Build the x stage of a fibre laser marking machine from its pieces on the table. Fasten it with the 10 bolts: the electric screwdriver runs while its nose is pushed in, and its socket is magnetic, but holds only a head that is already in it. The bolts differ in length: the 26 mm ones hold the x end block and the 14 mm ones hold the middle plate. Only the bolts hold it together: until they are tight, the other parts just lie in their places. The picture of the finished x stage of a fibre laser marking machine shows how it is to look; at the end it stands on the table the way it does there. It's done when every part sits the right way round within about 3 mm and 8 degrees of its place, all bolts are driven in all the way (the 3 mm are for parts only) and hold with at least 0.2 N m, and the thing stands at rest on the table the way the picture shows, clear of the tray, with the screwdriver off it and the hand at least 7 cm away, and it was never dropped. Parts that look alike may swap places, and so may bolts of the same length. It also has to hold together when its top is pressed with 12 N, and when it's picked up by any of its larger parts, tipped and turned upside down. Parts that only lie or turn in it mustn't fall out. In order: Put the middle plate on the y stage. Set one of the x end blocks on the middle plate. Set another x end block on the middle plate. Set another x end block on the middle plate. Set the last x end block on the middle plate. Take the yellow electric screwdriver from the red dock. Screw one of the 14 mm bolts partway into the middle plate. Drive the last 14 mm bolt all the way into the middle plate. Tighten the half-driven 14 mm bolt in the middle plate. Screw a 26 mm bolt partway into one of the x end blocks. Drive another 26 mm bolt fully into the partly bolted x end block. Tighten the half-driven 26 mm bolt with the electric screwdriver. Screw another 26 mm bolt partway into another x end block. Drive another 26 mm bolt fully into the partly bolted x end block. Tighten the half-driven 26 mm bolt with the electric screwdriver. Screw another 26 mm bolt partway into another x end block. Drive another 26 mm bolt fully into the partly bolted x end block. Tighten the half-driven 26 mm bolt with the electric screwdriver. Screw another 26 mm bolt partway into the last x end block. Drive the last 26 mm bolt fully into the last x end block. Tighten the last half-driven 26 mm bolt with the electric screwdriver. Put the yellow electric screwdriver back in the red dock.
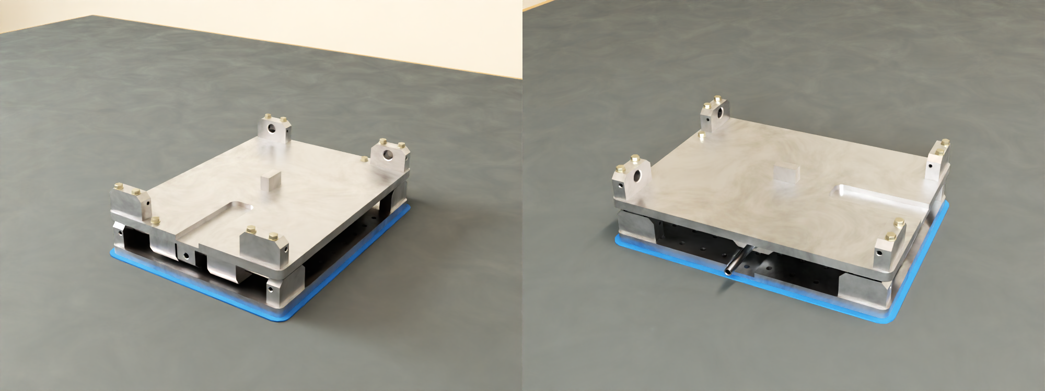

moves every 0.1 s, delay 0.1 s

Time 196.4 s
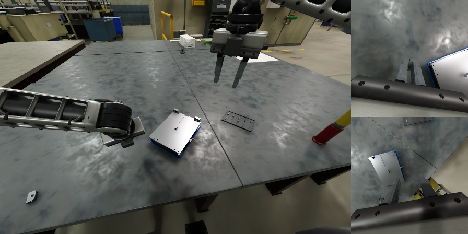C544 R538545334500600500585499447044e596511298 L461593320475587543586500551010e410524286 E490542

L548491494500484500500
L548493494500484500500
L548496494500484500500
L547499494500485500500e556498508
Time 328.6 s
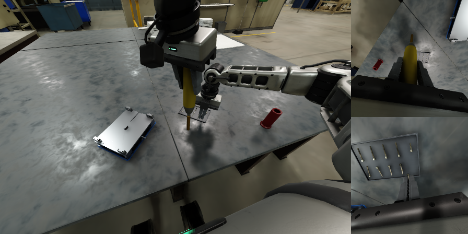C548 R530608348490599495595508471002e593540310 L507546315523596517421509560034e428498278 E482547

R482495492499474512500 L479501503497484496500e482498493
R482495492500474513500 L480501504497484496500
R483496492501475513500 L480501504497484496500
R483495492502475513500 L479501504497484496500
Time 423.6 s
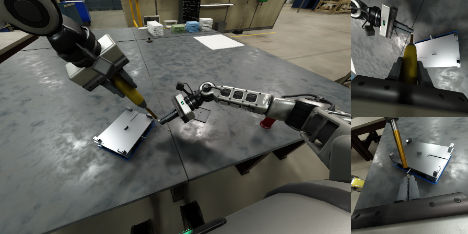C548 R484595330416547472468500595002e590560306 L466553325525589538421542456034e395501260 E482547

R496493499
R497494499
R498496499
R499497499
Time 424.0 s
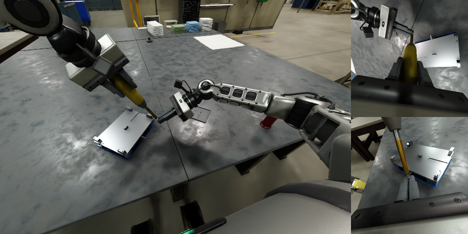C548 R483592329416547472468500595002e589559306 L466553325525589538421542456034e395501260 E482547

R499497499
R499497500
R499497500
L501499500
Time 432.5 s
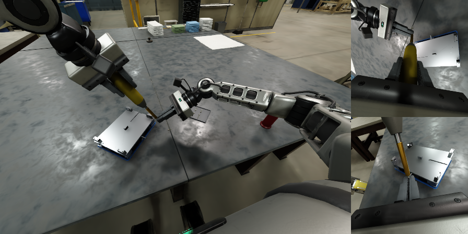C548 R483591329417548472468500595002e589559306 L466553325525589538420541456034e395501260 E482547

R497493498
R496492498500500501507
R496493498
R496494498
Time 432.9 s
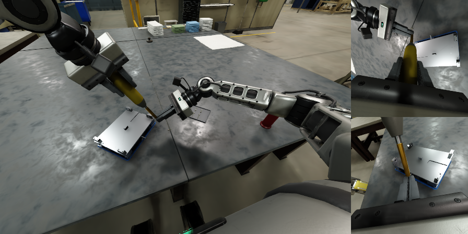C548 R482590329417548473469500595002e589558307 L466552325525589538420541456034e395500259 E482547

hold
R498496499
R499498499
R501502500
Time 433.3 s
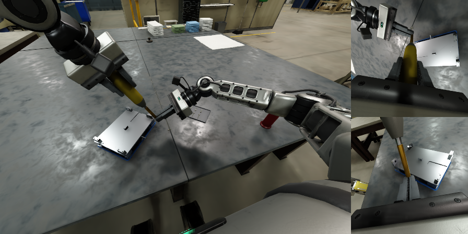C548 R482589329417548473469500595003e589558307 L466552325525589538420541455033e395500259 E482547

R502504501500499501507
hold
R500500499
hold
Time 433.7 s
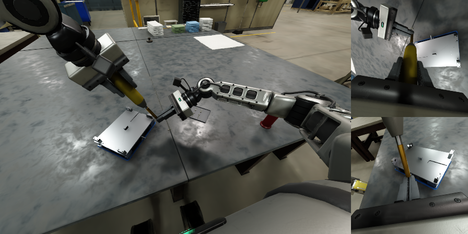C548 R482591329416547472468500595002e589559307 L466553325525589538421541456034e395501260 E482547

hold
hold
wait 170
R499500500500500500514
R499500500500500500511
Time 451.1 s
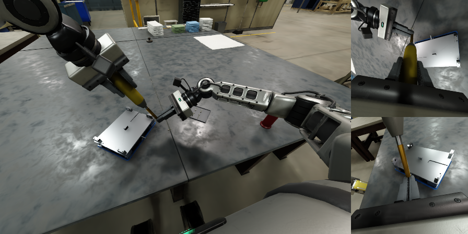C548 R482591329417548472468500595004e589559307 L466553325525589538421541456034e395501260 E482547

hold
hold
hold
R501502500
R502503500500500500508 L497499499500500501500
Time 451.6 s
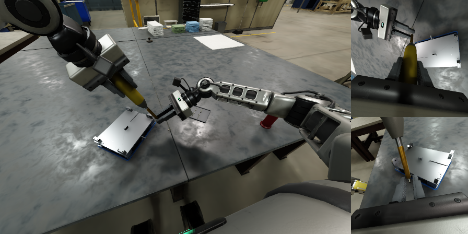C548 R482591329416547472468500595013e589559307 L466553325525589538421542456034e395501260 E482547

R506501502 L480498494498500506500e496494491
R511498504 L459498488496500513500
R513497504 L448497485495500516500
R512497504 L447497485495500516500
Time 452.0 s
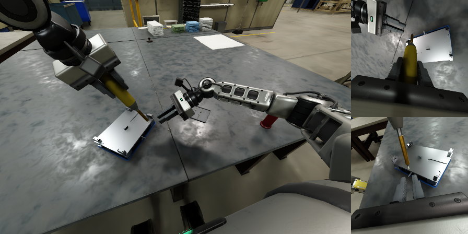C548 R485591330416547472468500595014e592558305 L455553321513593534416529454034e392499254 E482547

R508498503 L452499486495500515500e492494482
R503500501 L458501487496500513500
L465503490496500511500
L472506493497499509500
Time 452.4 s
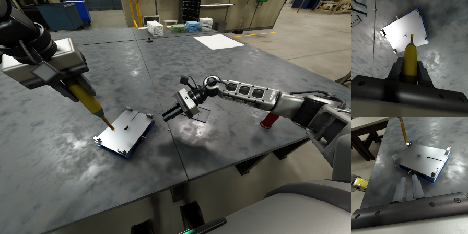C548 R488590331416547472468500595014e593558305 L434553316493596528412508453034e388498247 E482547

L484510496499499506500
L494513498
L499509499
hold
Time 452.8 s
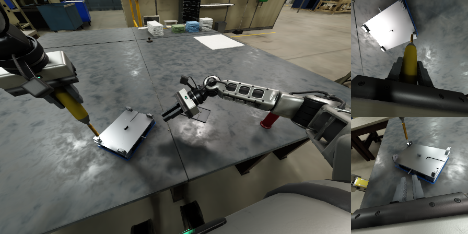C548 R488590331416547472468500595014e593558305 L428558314486595526412500452034e387499247 E482547

hold
hold
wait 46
L501504498
L502513495
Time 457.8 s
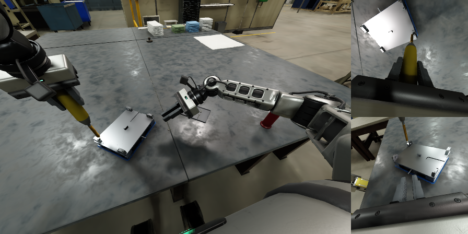C548 R488590331416547472468500595014e593558305 L429558314486595526412501452034e387500247 E482547

L502514495
L501508498
L500503500e501498501
L500502500
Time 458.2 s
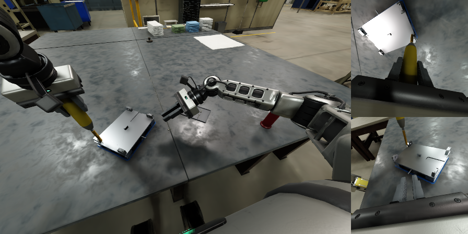C548 R488590331416547472468500595014e593558305 L429564313486596526412501452034e386501247 E482547

L500501500
L500501499
L500502500
L500503500499500500500
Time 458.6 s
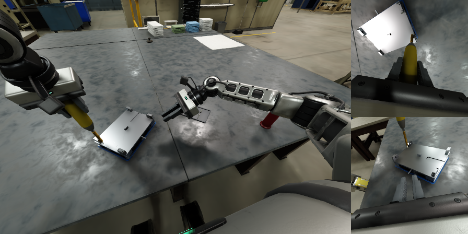C548 R488590331416547472468500595014e593558305 L429564313486595527412501452034e386501247 E482547

hold
hold
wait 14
L499501499
L500498498
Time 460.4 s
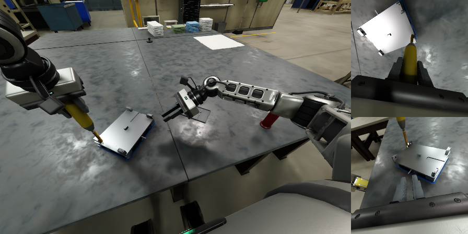C548 R488590331416547472468500595014e593558305 L429564313486595526412500452034e386501248 E482547

L500496498
hold
hold
L500500500
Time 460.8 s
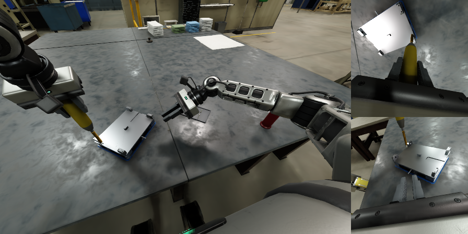C548 R488590331416547472468500595014e593558305 L429564312486596526412500452034e387501247 E482547

L500501500
L500501500
L500501500
L500501500
L500502500
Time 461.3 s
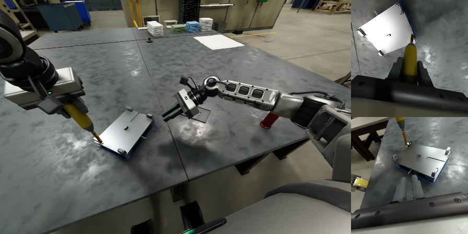C548 R488590331416547472468500595014e593558305 L429564313486596526412500452034e386501248 E482547

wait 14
L500501500
L500499501
L500496501
L500495501
hold
L500499500
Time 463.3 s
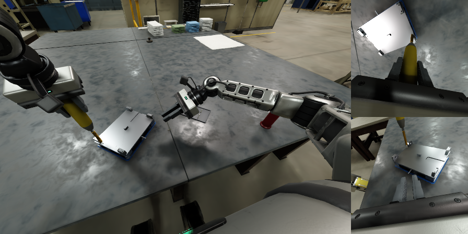C548 R488590331416547472468500595014e593558305 L429563313486596526412500452034e387501247 E482547

L500501500
hold
L500501499
L500501500
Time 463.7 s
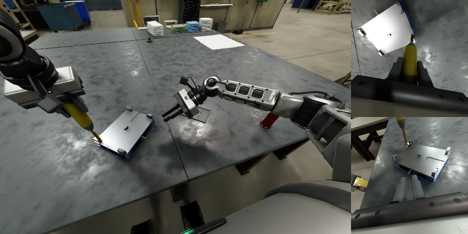C548 R488590331416547472468500595014e593558305 L429564313486596526412500452034e386501247 E482547

L501501500
hold
hold
hold
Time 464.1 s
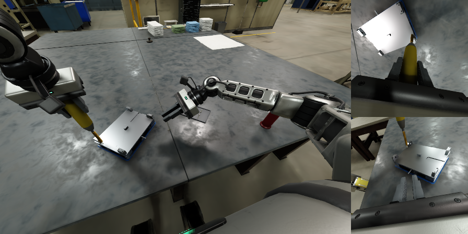C548 R488590331416547472468500595014e593558305 L429564313486596526412500452034e387501248 E482547

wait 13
L500498500
L500496500
hold
hold
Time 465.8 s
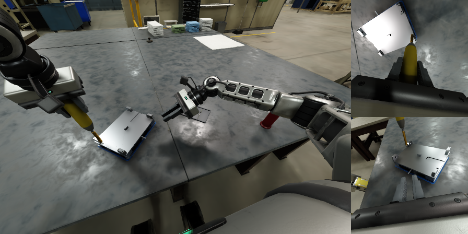C548 R488590331416547472468500595014e593558305 L429564313486596525412500452034e387501248 E482547

hold
L500500500
L500501500
L500501500
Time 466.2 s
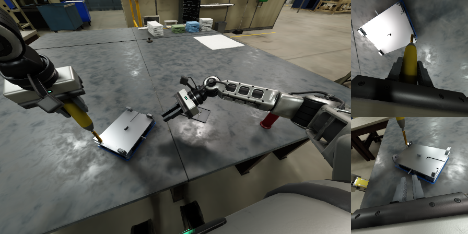C548 R488590331416547472468500595014e593558305 L429564313486596526412500452034e387501248 E482547

L500501500
L500501500
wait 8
L500501500
hold
hold
hold
hold
hold
hold
hold
L500498500
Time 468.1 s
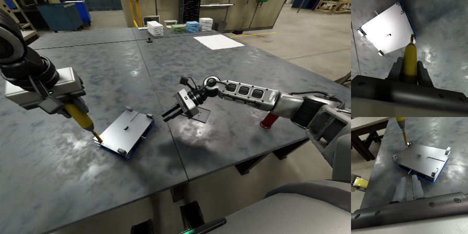C548 R488590331416547472468500595014e593558305 L429564313486596526412500452034e386501248 E482547

L500495500
L500493501
L500493502
L499495504
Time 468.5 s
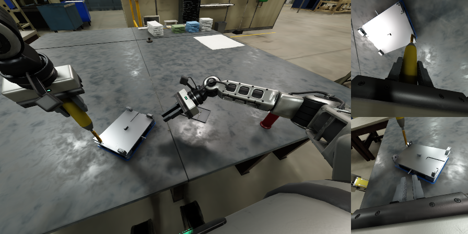C548 R488590331416547472468500595014e593558305 L429563313486596525412500452034e387501248 E482547

L498496504
L499498502
hold
hold
hold
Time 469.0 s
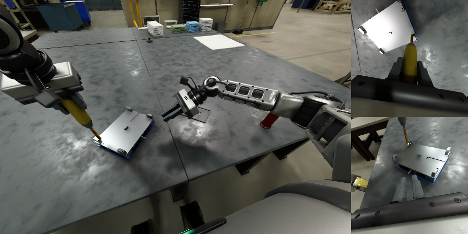C548 R488590331416547472468500595014e593558305 L428562314486596526412500452034e387501248 E482547

hold
hold
hold
hold
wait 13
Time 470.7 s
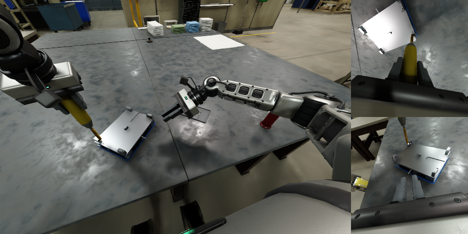C548 R488590331416547472468500595014e593558305 L428562314486596526412500452034e387501248 E482547

hold
hold
hold
hold
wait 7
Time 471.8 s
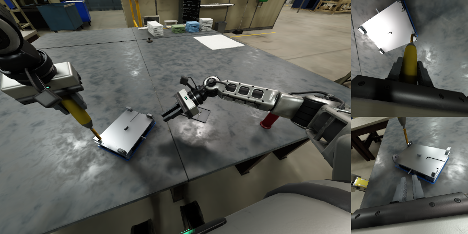C548 R488590331416547472468500595014e593558305 L428562314486596526412500452034e387501248 E482547

hold
hold
hold
hold
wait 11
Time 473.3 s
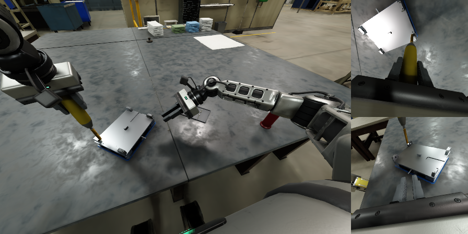C548 R488590331416547472468500595014e593558305 L428562314486596526412500452034e387501248 E482547

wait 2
L501500498
L502501495
L502502496
L501502499
